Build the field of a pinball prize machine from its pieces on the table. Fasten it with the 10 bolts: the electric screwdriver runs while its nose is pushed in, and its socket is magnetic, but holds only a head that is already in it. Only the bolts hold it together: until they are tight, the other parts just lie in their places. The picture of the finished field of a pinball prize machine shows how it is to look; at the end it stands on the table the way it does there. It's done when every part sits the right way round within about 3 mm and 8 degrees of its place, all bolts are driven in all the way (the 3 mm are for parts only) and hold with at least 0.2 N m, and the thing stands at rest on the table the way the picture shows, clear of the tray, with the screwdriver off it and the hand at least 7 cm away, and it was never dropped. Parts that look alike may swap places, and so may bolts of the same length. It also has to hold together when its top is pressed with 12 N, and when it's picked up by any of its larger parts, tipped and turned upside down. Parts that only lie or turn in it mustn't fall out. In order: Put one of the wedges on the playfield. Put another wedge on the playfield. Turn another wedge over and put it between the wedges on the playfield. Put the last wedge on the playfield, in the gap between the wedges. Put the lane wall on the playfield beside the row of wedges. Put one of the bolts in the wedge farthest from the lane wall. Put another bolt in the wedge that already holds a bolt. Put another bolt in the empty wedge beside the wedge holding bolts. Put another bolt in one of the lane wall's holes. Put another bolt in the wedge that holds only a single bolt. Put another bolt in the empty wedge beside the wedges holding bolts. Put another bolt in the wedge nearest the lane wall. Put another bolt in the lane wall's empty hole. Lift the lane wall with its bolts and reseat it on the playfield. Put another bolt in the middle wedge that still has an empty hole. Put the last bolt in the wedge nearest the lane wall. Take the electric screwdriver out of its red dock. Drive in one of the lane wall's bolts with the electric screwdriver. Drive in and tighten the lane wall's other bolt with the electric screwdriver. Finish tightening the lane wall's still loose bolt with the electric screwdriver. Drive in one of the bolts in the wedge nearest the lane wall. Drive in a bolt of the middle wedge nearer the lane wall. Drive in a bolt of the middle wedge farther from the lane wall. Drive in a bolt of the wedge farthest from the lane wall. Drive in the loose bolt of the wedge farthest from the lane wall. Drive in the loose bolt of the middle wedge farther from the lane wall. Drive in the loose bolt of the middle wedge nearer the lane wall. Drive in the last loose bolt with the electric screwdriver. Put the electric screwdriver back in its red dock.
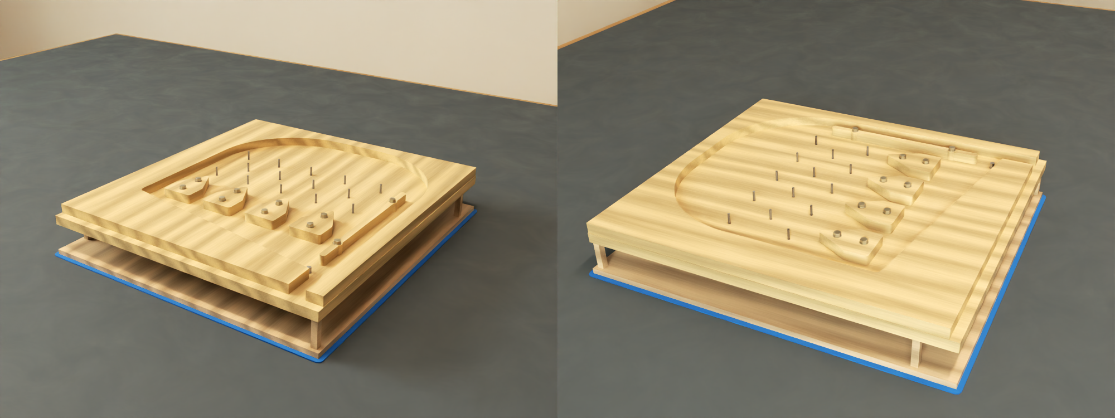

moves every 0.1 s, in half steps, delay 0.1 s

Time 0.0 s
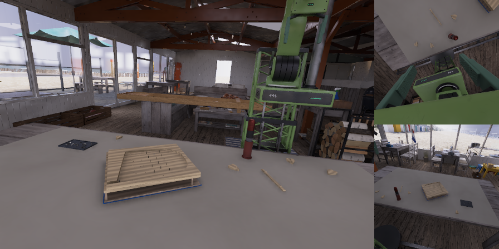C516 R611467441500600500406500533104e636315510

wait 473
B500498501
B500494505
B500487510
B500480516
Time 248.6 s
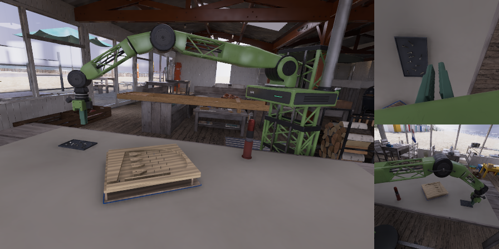C516 R366578490499600501495499600011e468461504

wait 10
R500500500501498498504
R501502498504494498500
R502504497508488498500
R503504495511482498497
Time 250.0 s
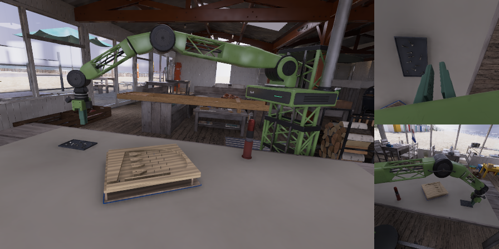C516 R366578490500600502493498600015e468462504

R503504495512476496500
R503506495515472495500
R505506496518468495500
R504506493519468496500
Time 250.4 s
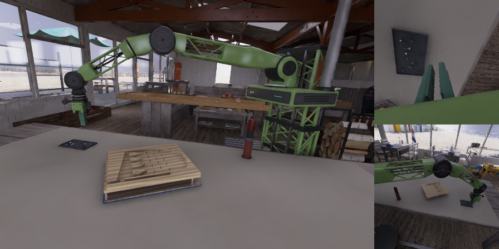C516 R367579489501599511476490597012e468464499

R504506493519468496500
R504506493520468494500
R503504495520468494500
R503506492518468495500
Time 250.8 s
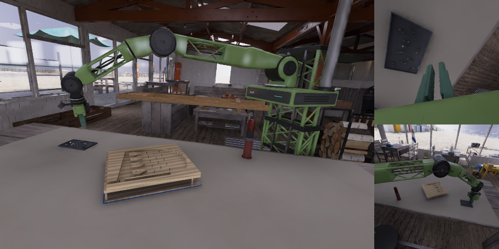C516 R368580488500597525453478586012e469468493

R504506493518468495500
R504506493520468494500
R503506492520468494500
R503506492518466495500
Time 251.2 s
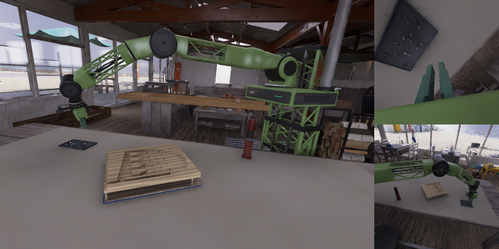C516 R369581486497593538434470568012e470469487

R503504495518468495500
R504504493519468496500
R502506489519468496500
R503504492519468496500
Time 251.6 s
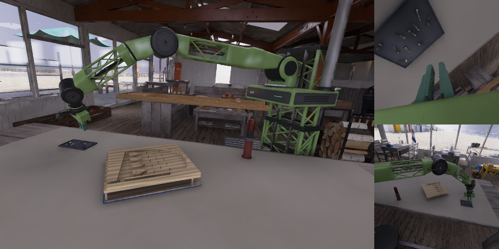C516 R369582485490587548418465546012e472469481

R502504494519468493500
R503506492519466493500
R504506491519468496500
R503502492519468496500
